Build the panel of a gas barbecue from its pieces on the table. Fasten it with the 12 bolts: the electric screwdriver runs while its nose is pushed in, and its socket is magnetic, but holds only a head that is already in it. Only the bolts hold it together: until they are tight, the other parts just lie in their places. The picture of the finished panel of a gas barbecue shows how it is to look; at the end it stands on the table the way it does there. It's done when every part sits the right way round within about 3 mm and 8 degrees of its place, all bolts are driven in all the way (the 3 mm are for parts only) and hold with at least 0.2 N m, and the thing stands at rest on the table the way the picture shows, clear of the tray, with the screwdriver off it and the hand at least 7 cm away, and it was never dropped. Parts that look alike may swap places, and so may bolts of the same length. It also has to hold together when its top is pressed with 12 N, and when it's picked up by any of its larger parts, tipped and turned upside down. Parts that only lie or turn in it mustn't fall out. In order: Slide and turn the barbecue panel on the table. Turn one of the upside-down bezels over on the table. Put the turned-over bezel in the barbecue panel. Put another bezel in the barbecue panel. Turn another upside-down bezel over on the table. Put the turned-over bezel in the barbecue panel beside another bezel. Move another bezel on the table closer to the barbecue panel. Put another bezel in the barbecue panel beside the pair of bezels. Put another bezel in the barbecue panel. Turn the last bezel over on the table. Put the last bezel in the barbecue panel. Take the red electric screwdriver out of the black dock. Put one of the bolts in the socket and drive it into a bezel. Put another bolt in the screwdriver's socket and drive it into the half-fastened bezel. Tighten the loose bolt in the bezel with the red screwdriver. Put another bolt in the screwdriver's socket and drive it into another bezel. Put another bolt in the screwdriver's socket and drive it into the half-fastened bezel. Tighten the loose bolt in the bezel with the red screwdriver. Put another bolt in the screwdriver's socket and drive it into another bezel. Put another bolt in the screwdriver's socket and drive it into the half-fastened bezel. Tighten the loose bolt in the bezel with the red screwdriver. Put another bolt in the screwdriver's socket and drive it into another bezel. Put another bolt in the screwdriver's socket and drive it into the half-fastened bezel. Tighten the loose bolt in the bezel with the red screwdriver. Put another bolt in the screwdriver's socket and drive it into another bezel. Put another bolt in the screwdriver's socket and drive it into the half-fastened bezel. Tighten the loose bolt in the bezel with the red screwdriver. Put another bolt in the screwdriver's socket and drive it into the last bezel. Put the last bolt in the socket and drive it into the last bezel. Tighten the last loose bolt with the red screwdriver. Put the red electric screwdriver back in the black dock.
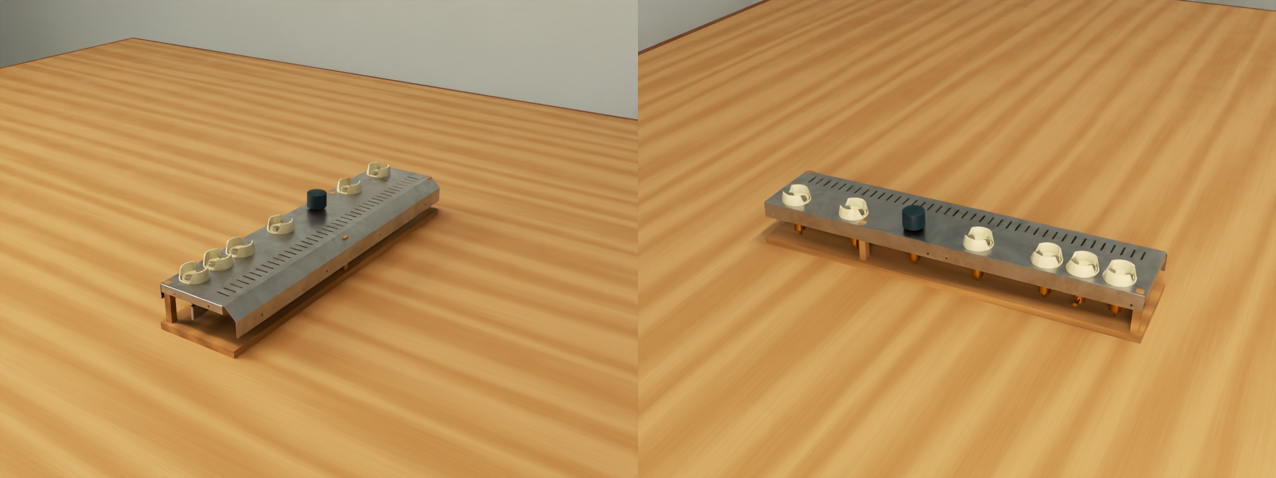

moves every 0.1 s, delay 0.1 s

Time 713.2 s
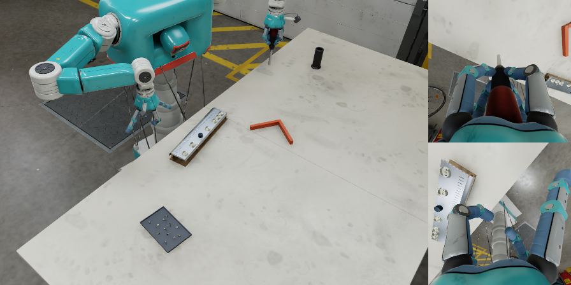C544 R446738521500600500430500571030t500478611i595500610m500522611r405500610e376681503 L564714621500600500556500417022t500519620i518500620m500483620r482500620e578666692

Li474503483m498524485r527503482
Li474503483m498524485r527503482
Li474503483m498524485r527503482
R500499501 L499497502i474503483m498524485r527503482 B500500503
R502499501500499500500 L500497504500499500500i474503483m498524485r527503482 B499500508
R506498501500498500500 L500498508500498500500i474503483m498524485r527503482 B498500517
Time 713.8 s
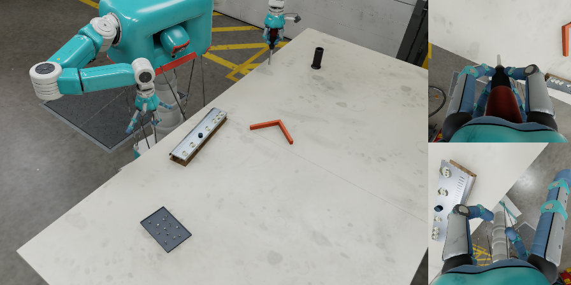C544 R446738521500600500429500571030t500478611i595500610m500522611r405500610e376681503 L564714622500600500557500418022t500519620i518500620m500483620r482500620e577666693

R510498502500497500500 L499498513500497500500i474503483m498524485r527503482 B497500525
R512498502500497500500 L500497516500497500500i474503483m498524485r527503482 B496501532
R513498502500497500500 L501498515500497500500i474503483m498524485r527503482 B496502538
R513499503500497500500 L501498514500497500500i474503483m498524485r527503482 B495503544
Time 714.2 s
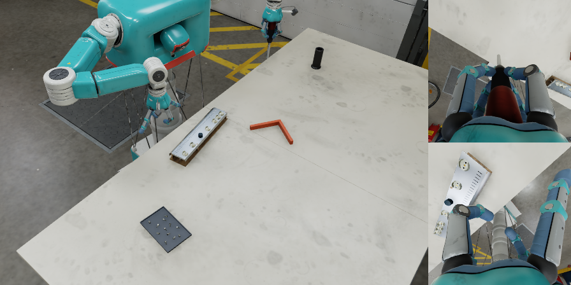C544 R457738523500600500421500562030t500478611i595500610m500522611r405500610e387683498 L563714637500600500566500425022t500519620i518500620m500483620r482500620e569664706

R513499504500497500500 L501498514500497500500i474503483m498524485r527503482 B494504551
R512498505499497499500 L499497515500497500500i474503483m498524485r527503482 B494505558
R513498505499497499500 L499498515500497500500i474503483m498524485r527503482 B493507564
R513499506500497500500 L499498515500497500500i474503483m498524485r527503482 B492508570
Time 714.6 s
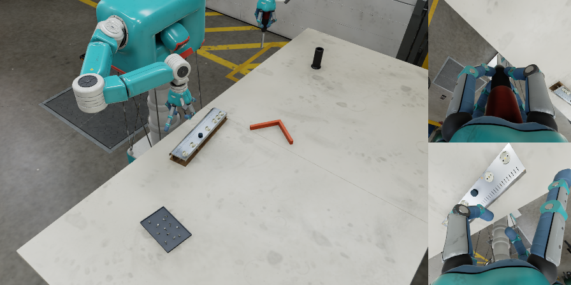C544 R476738529501600499411501546030t500478611i595500610m500522611r405500610e410685492 L558714661500600500579500439022t500519620i518500620m500483620r482500620e550662729

R511499508500497500500 L498497516500497500500i474503483m498524485r527503482 B492510578
R512498509500497500500 L497497516500497500500i474503483m498523485r527503482 B492512583
R511498509500497500500 L497498514500497500500i474503483m498523485r527503482 B491514587
R509499509500498500500 L497498513500498500500i474503483m498523485r527503482 B491516592
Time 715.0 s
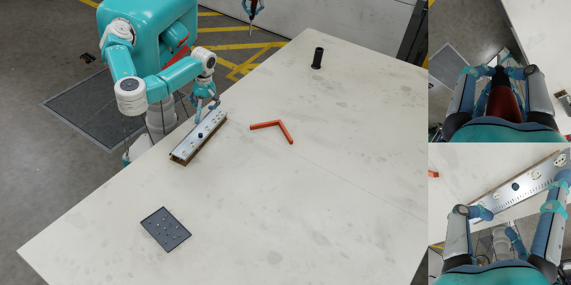C544 R497738542500600500403500523030t500478611i595500610m500522611r405500610e441686491 L545714690500600500591500459022t500519620i518500620m500483620r482500620e519659753

R507499509500498500500 L496497513500498500500i474503483m498523485r527503482 B492518598
R507498510500498500500 L496498513500498500500i474503483m498523485r527503482 B493520600
R506498509500498500500 L496499510500498500500i474503483m498523485r527503482 B493522602
R503499507 L496497507i474503483m498523485r527503482 B494524604
